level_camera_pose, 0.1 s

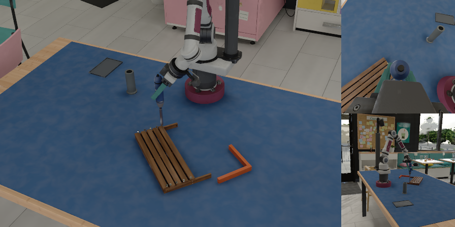R -105 952 1346, -54 81 22, 39 0 92, 30. Camera 1130, -3 61 79, 100 6 0
R474738587446581522539500592030

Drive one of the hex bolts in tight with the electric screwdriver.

R474738587450581530552500585001
